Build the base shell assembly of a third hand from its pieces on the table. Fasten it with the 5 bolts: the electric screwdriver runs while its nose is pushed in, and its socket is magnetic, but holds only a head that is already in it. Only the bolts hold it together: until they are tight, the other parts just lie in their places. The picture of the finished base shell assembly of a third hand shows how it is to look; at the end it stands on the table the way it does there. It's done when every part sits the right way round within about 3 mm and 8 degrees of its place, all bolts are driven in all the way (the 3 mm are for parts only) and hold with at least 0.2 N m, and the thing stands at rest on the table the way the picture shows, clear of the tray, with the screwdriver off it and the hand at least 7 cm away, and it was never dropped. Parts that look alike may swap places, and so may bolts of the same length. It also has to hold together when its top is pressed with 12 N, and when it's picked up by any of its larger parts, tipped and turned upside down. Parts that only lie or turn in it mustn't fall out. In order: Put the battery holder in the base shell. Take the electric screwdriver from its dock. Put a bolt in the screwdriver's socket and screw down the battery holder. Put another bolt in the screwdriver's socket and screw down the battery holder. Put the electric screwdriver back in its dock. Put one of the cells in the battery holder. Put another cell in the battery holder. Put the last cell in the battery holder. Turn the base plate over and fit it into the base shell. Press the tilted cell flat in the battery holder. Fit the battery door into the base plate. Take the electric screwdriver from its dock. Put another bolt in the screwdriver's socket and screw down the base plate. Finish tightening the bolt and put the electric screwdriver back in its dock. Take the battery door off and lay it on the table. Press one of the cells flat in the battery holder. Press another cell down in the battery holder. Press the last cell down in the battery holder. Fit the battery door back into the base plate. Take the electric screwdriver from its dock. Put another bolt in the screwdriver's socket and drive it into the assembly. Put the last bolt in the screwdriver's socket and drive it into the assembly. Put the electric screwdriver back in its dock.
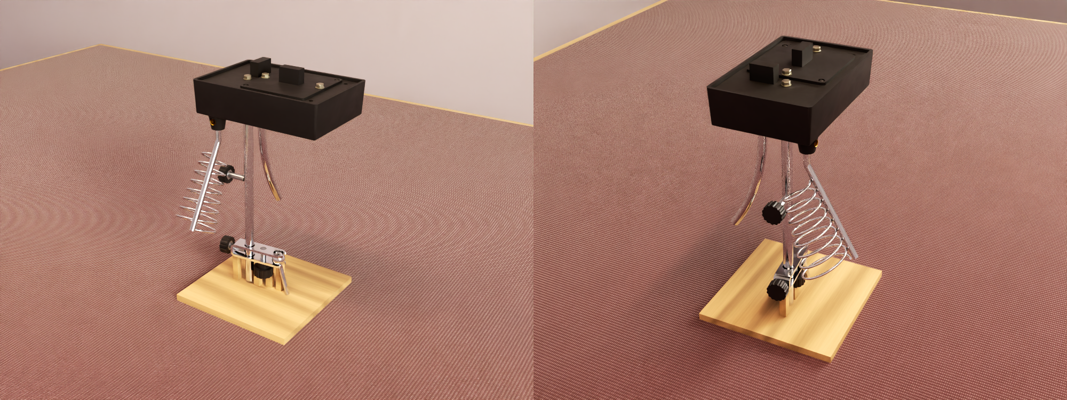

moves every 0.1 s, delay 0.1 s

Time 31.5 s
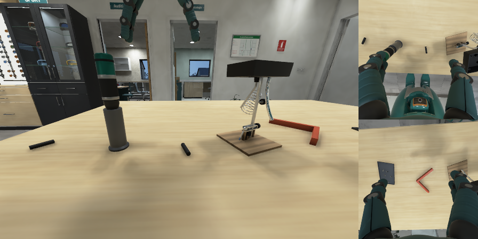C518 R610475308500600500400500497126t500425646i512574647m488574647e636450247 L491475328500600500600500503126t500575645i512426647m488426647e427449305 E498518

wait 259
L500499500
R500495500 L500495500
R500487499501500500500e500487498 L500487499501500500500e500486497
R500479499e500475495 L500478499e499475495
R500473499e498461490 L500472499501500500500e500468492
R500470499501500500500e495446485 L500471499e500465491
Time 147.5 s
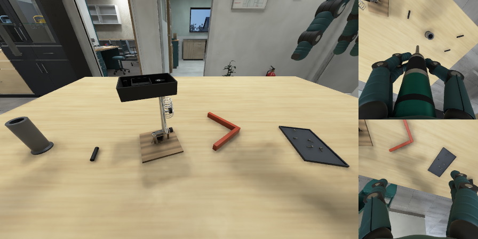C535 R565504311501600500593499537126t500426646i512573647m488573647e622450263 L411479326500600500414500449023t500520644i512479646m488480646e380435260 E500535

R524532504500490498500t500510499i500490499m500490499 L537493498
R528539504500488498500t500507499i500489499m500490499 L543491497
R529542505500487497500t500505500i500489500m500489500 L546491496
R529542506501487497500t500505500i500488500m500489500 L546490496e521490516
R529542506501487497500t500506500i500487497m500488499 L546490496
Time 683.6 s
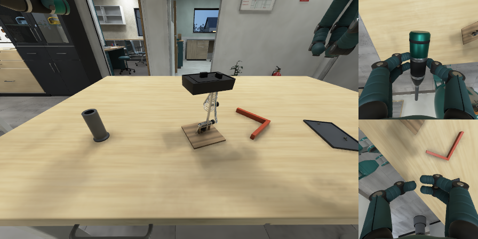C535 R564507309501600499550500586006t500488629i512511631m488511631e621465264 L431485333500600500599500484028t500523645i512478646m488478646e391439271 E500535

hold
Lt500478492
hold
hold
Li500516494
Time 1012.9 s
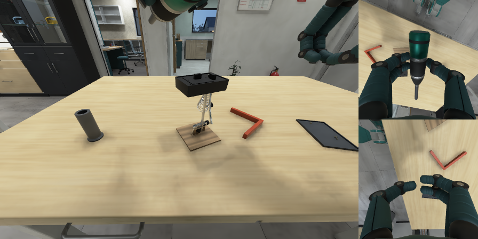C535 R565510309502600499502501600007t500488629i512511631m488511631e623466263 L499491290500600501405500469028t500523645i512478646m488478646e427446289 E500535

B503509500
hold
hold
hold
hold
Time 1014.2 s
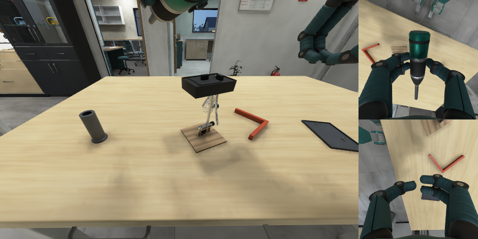C535 R565510309502600499502501600007t500488629i512511631m488511631e621466264 L499491290499600502405500469028t500523645i512478646m488478646e426446289 E500535

hold
L499499501500499499500
L491500505499495494500
L481501509499490489500
L471502514498485483500
L466501517497482478500
L464502517496480476500
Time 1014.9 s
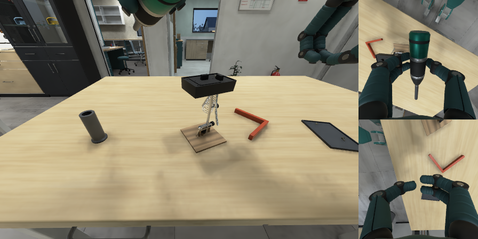C535 R565510309502600499502501600007t500488629i512511631m488511631e621466264 L492491294515599501411514456028t500523645i512478646m488478646e410451286 E500535

L464503516496479476500
L464503518496480476500
L465503519495481476500
L464504519493482476500
L463504519491483475500e468511453
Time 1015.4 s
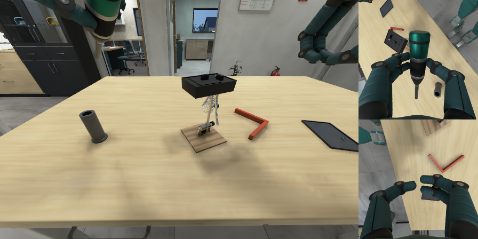C535 R565510309502600499502501600007t500488629i512511631m488511631e621466264 L473493304557582507448542426028t500523645i512478646m488478646e378464263 E500535

L463504519489485475500t500479492
L463504519488486475500
L464504520486488474500
L464505520485490474500
L466504519485492474500e503542491
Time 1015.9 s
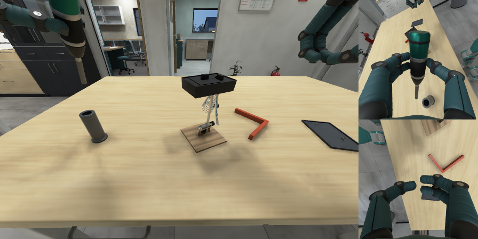C535 R565510309502600499502501600007t500488629i512511631m488511631e621466264 L454494315586549512492537408028t500523645i512478646m488478646e366473243 E500535

L467503519485492473500e509553494
L468505518485492474500e514556496
L470508516485493476500e518553498
L480512511490495483500e518541499
L491516505495498491500e515528500
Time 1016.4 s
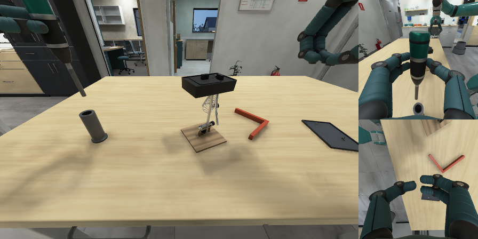C535 R565510309502600499502501600007t500488629i512511631m488511631e621466264 L435496325598507519519506402028t500523645i512478646m488478646e371499239 E500535

L499511501
hold
L502499500500500500500
hold
hold
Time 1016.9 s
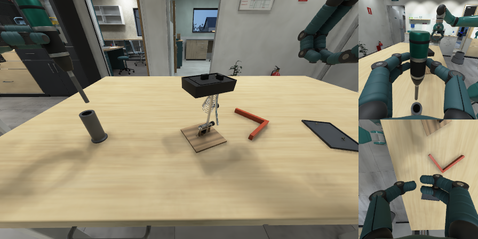C535 R565510309502600499502501600007t500488629i512511631m488511631e621465264 L433501326598500521521500402028t500523645i512478646m488478646e375506239 E500535

L500499500
hold
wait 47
L500501499499500502500
L500505499498500507500e500500499
L499506499498500508500
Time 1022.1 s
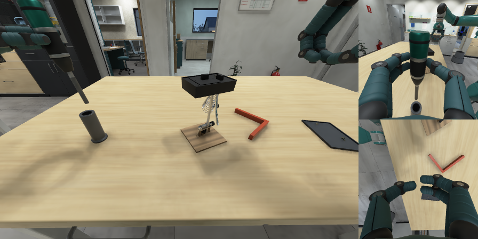C535 R565510309502600499502501600007t500488629i512511631m488511631e621466264 L433502326598503521521500402028t500523645i512478646m488478646e375506239 E500535

hold
L500500500500500501500
hold
hold
hold
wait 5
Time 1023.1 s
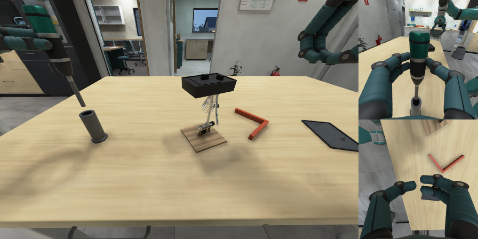C535 R565510309502600499502501600007t500488629i512511631m488511631e621466264 L432503326597509521521500402028t500523645i512478646m488478646e375506239 E500535

hold
hold
L500500499
hold
hold
hold
hold
hold
hold
L500499500
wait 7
L500500500
L500502500
L501504500
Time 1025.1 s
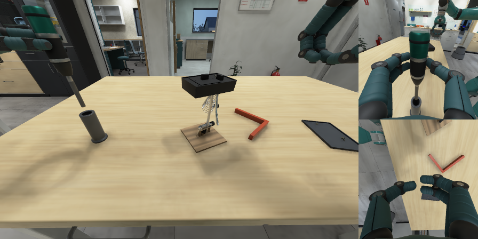C535 R565510309502600499502501600007t500488629i512511631m488511631e621466264 L432504326597509521521500402028t500523645i512478646m488478646e375506239 E500535

L501505500
L500505500
L500505499
L500505499
L500504500
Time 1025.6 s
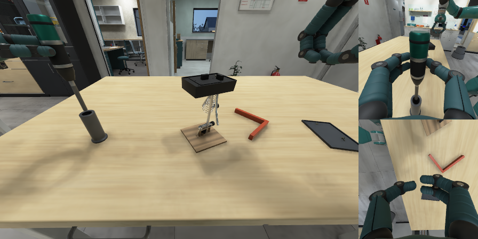C535 R565510309502600499502501600007t500488629i512511631m488511631e621466264 L433507326597509521521500402028t500523645i512478646m488478646e375507239 E500535

L500504500
L500504500
L500505500
L500505500
L500504500500500501500
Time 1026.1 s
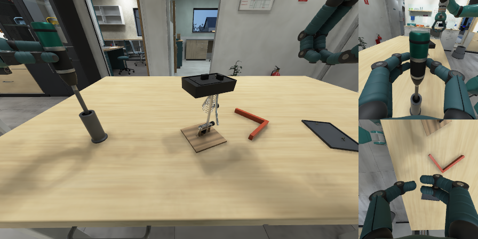C535 R565510309502600499502501600007t500488629i512511631m488511631e621466264 L433509326597509521521500402028t500523645i512478646m488478646e376508239 E500535

L500502500
hold
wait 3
L500500500
L500505500
L500512500
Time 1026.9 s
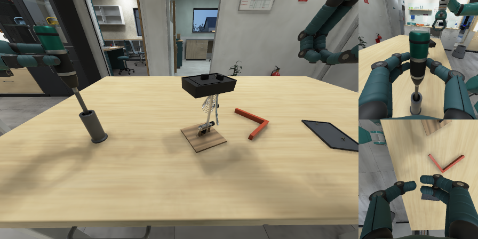C535 R565510309502600499502501600007t500488629i512511631m488511631e621466264 L432511326597510521521500402028t500523645i512478646m488478646e376509239 E500535

L500516500
L500517500
L500516500
L500516500
L500516500
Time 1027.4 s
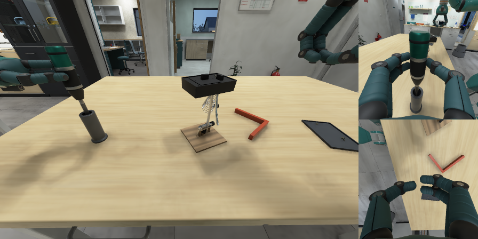C535 R565510309502600499502501600007t500488629i512511631m488511631e621466264 L432520326597509521521500402028t500523645i512478646m488478646e379512239 E500535

L500516499
L500516499
L500515500
L500509500
L501503500
